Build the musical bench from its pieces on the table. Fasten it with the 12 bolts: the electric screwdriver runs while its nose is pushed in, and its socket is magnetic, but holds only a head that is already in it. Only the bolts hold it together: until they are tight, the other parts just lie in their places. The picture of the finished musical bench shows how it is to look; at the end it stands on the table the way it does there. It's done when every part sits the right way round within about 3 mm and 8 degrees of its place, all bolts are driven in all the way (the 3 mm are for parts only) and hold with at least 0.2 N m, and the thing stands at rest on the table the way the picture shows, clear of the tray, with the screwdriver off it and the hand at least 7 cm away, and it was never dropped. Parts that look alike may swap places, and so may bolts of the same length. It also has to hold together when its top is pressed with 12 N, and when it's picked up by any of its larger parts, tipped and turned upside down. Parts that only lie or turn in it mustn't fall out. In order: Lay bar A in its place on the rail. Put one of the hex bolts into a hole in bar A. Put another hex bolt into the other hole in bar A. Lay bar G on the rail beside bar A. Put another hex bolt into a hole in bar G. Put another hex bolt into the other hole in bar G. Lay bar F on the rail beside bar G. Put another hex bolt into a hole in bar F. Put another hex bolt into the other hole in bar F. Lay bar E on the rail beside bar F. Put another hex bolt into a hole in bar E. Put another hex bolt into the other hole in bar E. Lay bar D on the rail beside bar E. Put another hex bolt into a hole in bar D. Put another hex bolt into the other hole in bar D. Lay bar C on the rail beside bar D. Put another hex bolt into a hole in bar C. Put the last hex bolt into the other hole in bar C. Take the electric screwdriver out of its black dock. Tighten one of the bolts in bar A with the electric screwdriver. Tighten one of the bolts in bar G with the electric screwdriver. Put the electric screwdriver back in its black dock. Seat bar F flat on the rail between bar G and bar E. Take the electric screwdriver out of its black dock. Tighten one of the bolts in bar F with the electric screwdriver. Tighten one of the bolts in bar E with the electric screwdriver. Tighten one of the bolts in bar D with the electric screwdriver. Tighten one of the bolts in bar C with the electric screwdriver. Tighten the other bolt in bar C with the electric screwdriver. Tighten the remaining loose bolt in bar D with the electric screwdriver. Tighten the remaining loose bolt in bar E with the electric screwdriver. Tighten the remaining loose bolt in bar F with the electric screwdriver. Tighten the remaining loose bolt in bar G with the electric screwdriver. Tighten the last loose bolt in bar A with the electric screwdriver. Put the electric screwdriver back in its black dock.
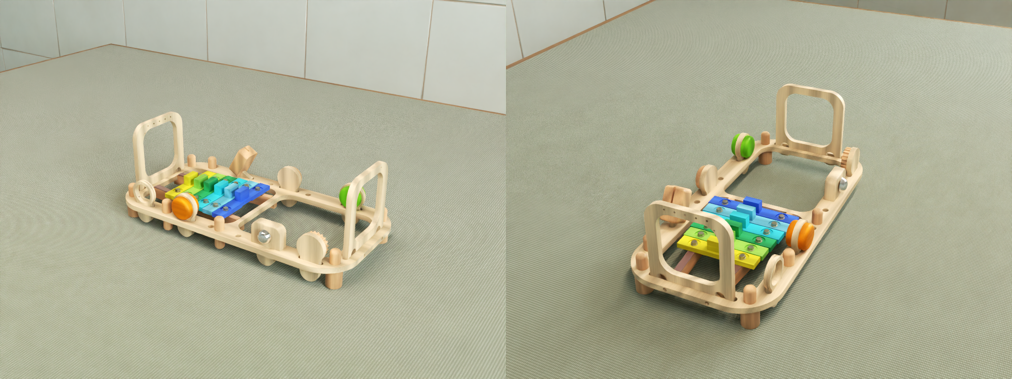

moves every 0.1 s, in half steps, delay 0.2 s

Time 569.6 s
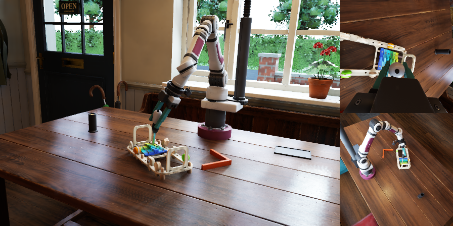C514 R480580529454587517448458574035

R493478520472498491500
R492484524470500489500
R493488526470500489500
R495494525472500491500
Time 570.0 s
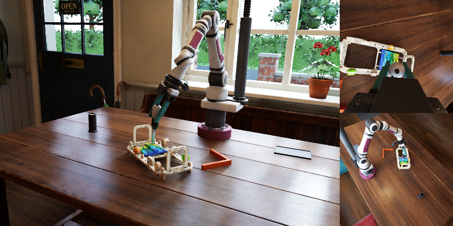C514 R479575531457590501445473579035

R494496522476498492500
R495494515480498493500
R496496511487500496500
hold
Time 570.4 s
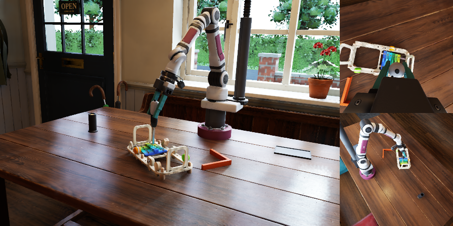C514 R477574536464591480443496582035

R500498502
R500498500500500500500
R500498500
hold
